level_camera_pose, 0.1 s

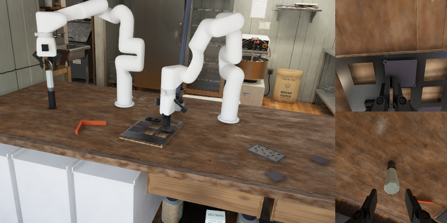R -657 340 1587, 0 100 0, 97 0 23, 56. L 24 554 1352, 0 100 0, -41 0 -91, 5. Camera 604, 2 35 94, 100 -5 0
R336585647500600500597500523056 L506638588500600500459500409005

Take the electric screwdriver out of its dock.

R336589648500600500599500513056 L506640588500600500459500409000
